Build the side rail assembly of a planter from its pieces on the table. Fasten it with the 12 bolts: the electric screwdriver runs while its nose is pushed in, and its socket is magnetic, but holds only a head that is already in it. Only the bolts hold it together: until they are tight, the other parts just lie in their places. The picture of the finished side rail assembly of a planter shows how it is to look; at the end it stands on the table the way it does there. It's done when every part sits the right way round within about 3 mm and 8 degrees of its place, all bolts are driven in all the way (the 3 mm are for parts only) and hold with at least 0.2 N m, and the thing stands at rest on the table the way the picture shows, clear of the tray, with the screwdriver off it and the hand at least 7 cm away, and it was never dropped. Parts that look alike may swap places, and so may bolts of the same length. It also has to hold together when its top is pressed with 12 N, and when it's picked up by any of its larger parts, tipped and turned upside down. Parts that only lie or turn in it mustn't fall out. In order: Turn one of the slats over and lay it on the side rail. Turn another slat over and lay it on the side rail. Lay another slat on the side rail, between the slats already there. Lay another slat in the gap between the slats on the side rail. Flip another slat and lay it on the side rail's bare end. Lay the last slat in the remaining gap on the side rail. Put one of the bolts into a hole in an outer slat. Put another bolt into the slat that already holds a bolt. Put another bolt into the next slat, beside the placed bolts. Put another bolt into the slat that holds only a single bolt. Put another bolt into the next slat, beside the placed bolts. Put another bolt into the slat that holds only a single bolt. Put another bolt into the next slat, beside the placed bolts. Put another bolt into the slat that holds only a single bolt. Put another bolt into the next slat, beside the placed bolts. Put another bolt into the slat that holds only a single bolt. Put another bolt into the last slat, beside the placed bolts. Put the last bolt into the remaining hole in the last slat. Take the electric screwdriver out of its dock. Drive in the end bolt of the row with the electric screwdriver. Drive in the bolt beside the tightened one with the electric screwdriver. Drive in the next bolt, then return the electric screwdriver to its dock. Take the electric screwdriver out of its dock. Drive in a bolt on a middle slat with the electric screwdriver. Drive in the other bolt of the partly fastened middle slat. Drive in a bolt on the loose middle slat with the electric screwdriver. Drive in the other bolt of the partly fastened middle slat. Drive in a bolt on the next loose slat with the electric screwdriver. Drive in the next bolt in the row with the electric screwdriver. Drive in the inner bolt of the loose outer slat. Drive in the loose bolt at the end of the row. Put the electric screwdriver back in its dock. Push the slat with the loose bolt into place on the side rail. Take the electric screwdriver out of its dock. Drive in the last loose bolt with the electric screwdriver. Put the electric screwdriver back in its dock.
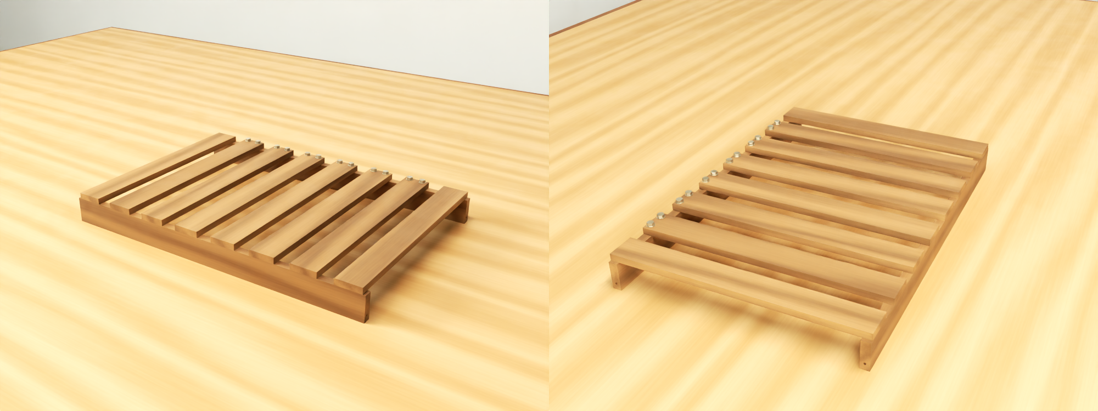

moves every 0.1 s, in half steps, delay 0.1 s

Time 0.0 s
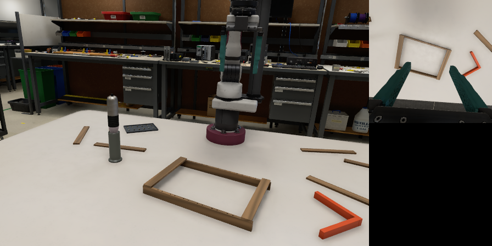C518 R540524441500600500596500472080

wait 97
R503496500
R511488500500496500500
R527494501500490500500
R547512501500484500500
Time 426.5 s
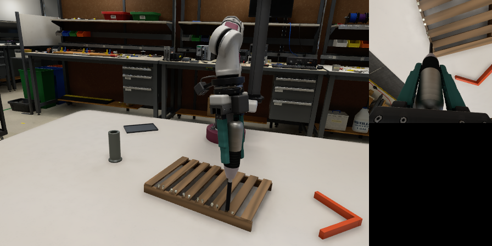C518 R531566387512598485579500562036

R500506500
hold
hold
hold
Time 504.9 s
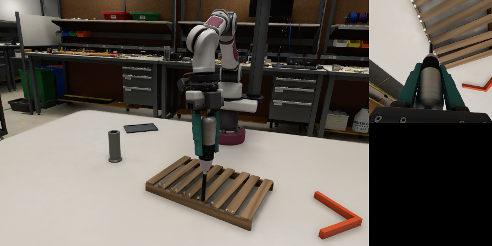C518 R517567396508599486586500552036

R499506501
R499508501
R500508503
hold
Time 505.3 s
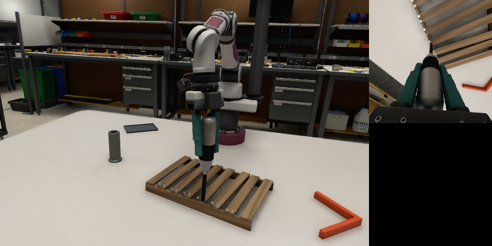C518 R518567396508599486586500552036

R501506501
hold
hold
hold
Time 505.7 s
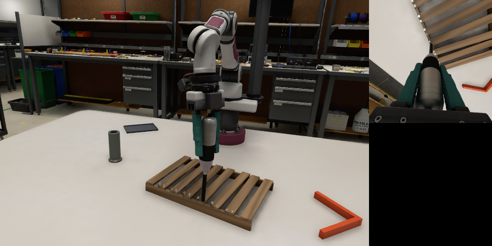C518 R518567396508599486586501552036

hold
R499508501
hold
R497506503
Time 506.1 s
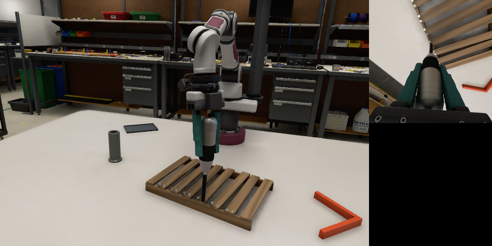C518 R518567396508599486586500552036

hold
hold
hold
hold
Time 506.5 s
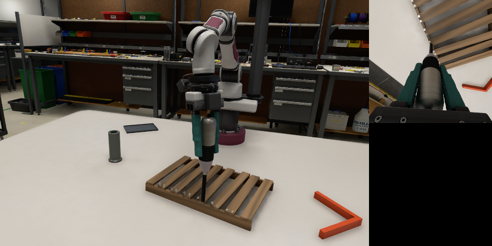C518 R517567396508599486586500552036

hold
hold
hold
hold
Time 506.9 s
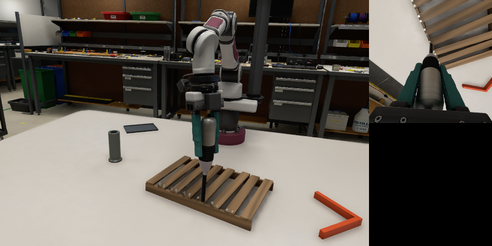C518 R517567396508599486586500552036

hold
hold
hold
hold
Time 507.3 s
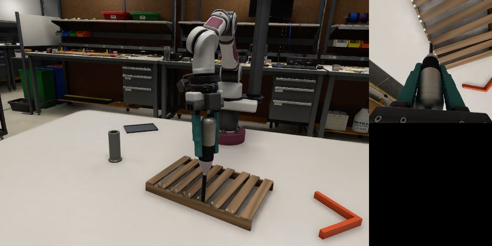C518 R517567396508599486586500552036

hold
hold
hold
hold
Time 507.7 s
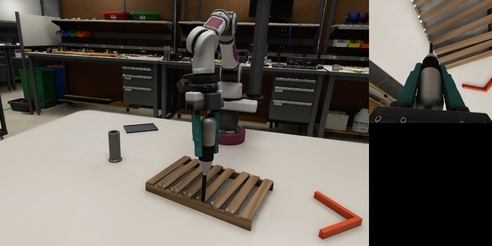C518 R517567396508599486586500552036

hold
hold
hold
hold
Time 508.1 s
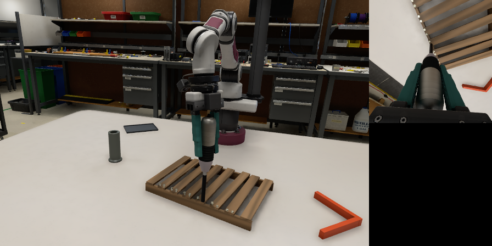C518 R517567396508599486586500552036

hold
hold
hold
hold
hold
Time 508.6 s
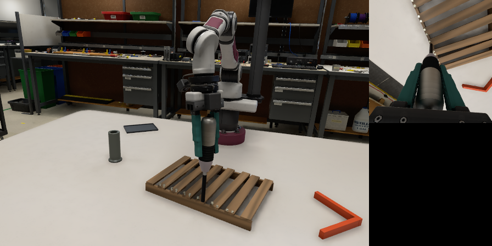C518 R517567396508599486586500552036

hold
hold
hold
hold
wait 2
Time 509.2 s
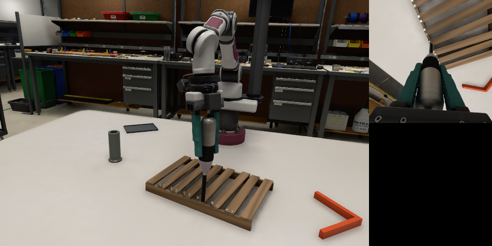C518 R517567396508599486586500552036

hold
hold
hold
hold
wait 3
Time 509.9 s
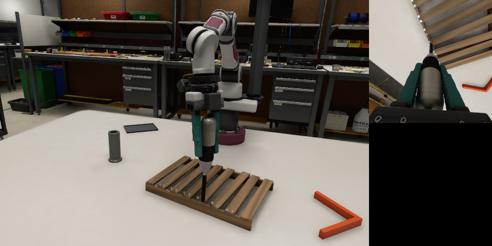C518 R517567396508599486586500552036

hold
hold
hold
hold
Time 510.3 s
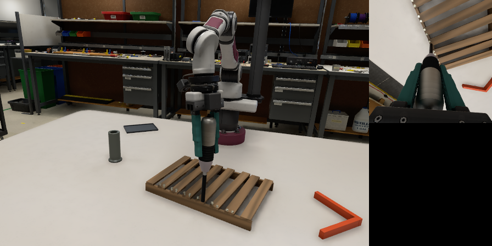C518 R517567396508599486586500552036

hold
hold
hold
hold
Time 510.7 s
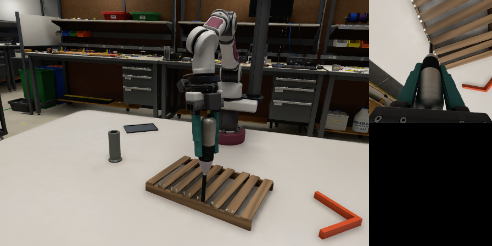C518 R517567396508599486586500552036

hold
hold
hold
hold
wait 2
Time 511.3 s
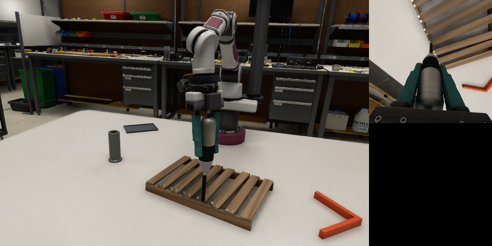C518 R517567396508599486586500552036

hold
hold
hold
hold
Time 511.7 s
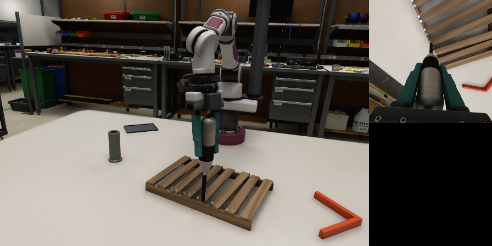C518 R517567396508599486586500552036

hold
hold
hold
hold
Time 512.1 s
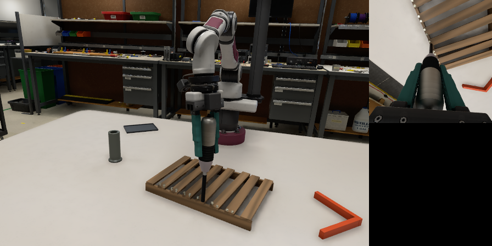C518 R517567396508599486586500552036

hold
hold
hold
hold
hold
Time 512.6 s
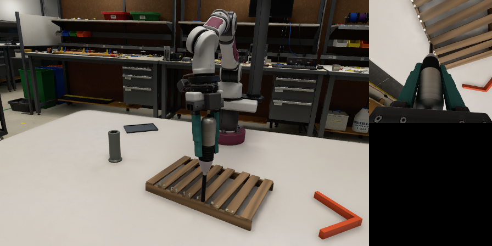C518 R517567396508599486586500552036

hold
hold
hold
hold
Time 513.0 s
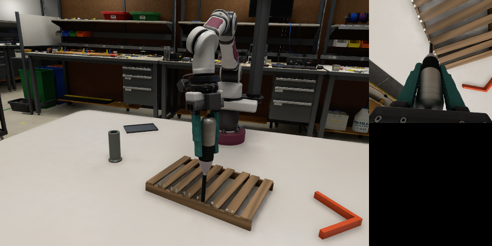C518 R517567396508599486586500552036

hold
R497500503
R497494503499500501500
R504496507496500507500
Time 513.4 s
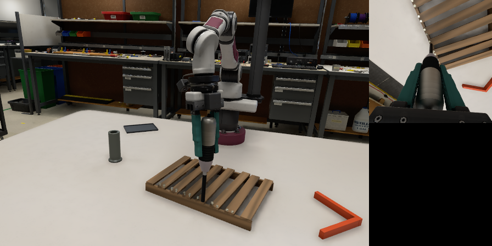C518 R517567396509599486586500552036

R514498511492500517500
R521500515489500523500
R526502517488500524500
R526504517488500521500
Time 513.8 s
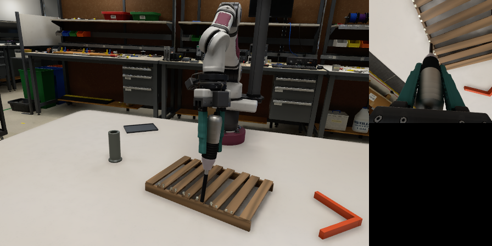C518 R521567398496597477585516551036

R526506517489500520500
R521504515492500514500
R517500511496500507500
R509494506
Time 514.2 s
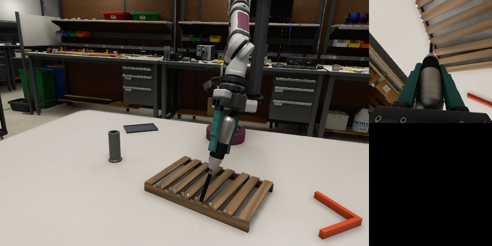C518 R526568401481593467581534548036

R499488499503500497500
R484480490507500490500
R471474483510502481500
R469478484511502477500
